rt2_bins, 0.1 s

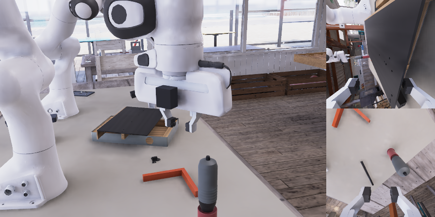R 403 -656 276, 0 0 -100, 64 -76 0, 34. L 458 80 93, -41 -84 -35, 13 33 -94, 76. Camera 260 -1189 486, 19 93 -31, 98 -21 -4

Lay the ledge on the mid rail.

0 115 121 121 128 128 137 145 128 128 128 128 128 128 12
